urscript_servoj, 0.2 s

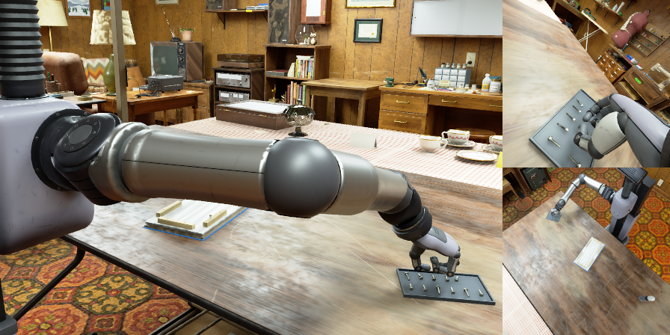R joints 129 82 33 92 57 49 -91, 506 -485 25, 21 13 -97, 53 -85 0, 0, tips 14 30 90, 15 49 92, 6 36 63, -8 34 55. Torso joints 655. Base. Camera -301 -706 438, 76 59 -27, 62 -79 1
servoj([2.2439, 1.4284, 0.5835, 1.6036, 0.9902, 0.8570, -1.5907])
rq_move(255)
set_thumb([0.014, 0.030, 0.090])
set_index([0.015, 0.049, 0.092])
set_middle([0.006, 0.036, 0.063])
set_ring([-0.008, 0.034, 0.055])
set_torso([0.655])
set_base([0.000, 0.000, 0.0000])

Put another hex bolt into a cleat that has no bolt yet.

servoj([2.2498, 1.4638, 0.5752, 1.6521, 0.9555, 0.8477, -1.6006])
set_thumb([0.014, 0.030, 0.091])
set_middle([0.005, 0.037, 0.062])
set_base([0.000, 0.000, 0.0001])
